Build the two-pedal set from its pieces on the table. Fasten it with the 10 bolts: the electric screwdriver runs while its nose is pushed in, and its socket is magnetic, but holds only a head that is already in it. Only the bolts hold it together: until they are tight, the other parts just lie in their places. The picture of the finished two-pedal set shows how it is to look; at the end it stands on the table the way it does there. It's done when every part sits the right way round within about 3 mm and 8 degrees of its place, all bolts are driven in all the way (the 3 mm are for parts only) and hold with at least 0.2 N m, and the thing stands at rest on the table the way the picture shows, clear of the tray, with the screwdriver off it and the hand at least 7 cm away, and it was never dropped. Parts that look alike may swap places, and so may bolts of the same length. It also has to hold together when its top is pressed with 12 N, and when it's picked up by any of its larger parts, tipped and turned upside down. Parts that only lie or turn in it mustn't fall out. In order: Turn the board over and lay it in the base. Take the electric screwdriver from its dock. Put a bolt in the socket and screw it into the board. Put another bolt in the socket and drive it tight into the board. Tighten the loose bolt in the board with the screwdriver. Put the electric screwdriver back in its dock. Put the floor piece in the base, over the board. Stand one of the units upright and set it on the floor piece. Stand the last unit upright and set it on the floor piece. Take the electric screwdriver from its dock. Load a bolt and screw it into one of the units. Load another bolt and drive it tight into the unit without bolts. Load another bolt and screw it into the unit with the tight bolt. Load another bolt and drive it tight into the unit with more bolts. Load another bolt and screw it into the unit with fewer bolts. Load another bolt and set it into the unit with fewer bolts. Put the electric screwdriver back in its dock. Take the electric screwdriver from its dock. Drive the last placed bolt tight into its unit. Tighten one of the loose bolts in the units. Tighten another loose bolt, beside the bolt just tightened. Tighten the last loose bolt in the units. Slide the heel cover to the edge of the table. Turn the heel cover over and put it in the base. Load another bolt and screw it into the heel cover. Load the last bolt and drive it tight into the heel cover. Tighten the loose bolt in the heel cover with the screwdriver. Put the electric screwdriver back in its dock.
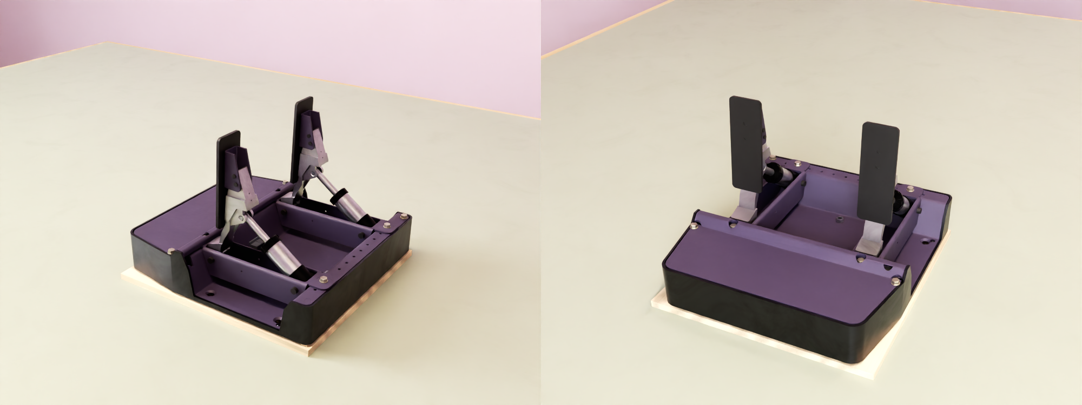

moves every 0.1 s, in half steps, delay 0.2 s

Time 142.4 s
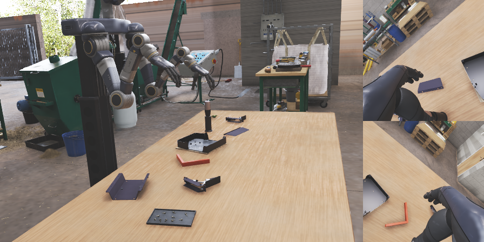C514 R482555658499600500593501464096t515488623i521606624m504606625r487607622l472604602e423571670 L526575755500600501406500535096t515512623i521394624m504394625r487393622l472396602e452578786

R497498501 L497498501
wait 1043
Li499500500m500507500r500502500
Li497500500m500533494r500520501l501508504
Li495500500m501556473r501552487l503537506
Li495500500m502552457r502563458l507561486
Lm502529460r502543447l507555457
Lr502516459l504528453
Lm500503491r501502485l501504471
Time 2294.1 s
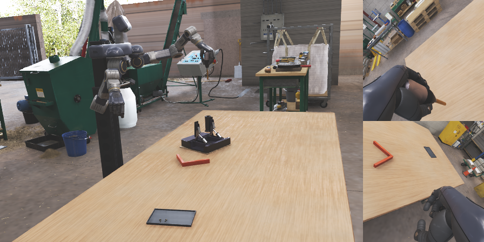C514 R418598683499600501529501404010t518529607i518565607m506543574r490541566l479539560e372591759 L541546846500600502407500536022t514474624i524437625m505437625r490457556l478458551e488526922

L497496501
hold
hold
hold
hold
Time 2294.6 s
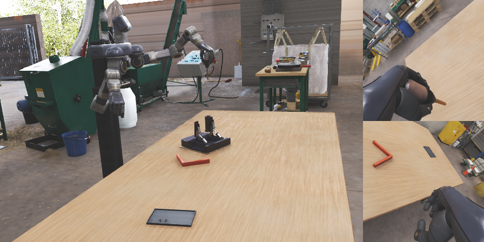C514 R418598683499600501529501404010t518529607i518565607m506543574r490541566l479539560e372591759 L541546846500600501406500535022t514474624i524437625m505437625r490457556l478458551e488526921

B500495501
B501485504
B502473508
L496498492502500501500 B502462512
B502453514
B503447515
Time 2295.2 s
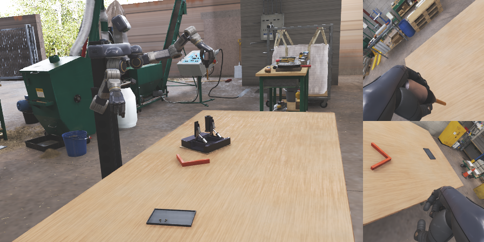C514 R421597675499600500531500405010t518529607i518565607m506543574r490541566l479539560e373591749 L540546840500600501406499533022t514474624i524437625m505437625r490457556l478458551e485526913

B504444516
L497496501 B503445516
B503448516
B503455514
B502463511
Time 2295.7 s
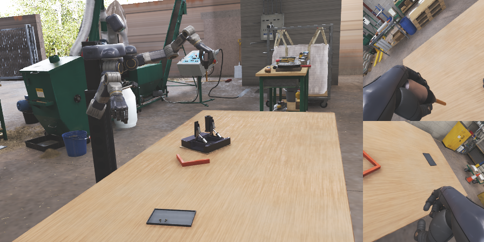C514 R429598647499600501537501407010t518529607i518565607m506543574r490541566l479539560e377591719 L538546818500600502404499528022t514474624i524437625m505437625r490457556l478458551e478526890

B501474507
B501486504
B500493502
B499489503
B499478506
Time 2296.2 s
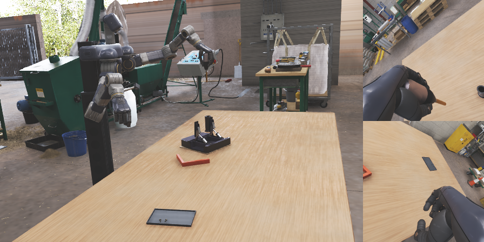C514 R433598636499600500539501408010t518529607i518565607m506543574r490541566l479539560e379591706 L537546810500600502403499525022t514474624i524437625m505437625r490457556l479458551e476526880

B498466510
Lt501480495 B497456512
Li498511496 B497449513
B497446515
B497445516
